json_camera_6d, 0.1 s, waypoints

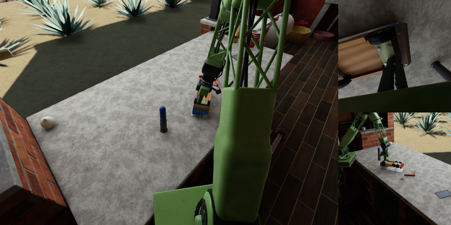R 184 -59 929, -15 71 69, -26 64 -72, 6. Base. Head -8 48. Camera 740, 0 -67 -74
{"arm": {"position": [0.184, -0.059, 0.929], "rotation": [0.953, 0.290, -0.084, -0.259, 0.643, -0.720], "gripper": 0.006}, "base": [0.000, 0.000, 0.000], "head": [-0.138, 0.838]}

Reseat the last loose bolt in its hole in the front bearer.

{"arm": {"position": [0.184, -0.059, 0.932], "rotation": [0.949, 0.308, -0.069, -0.257, 0.625, -0.737], "gripper": 0.000}, "base": [0.000, 0.000, 0.000], "head": [-0.120, 0.839]}
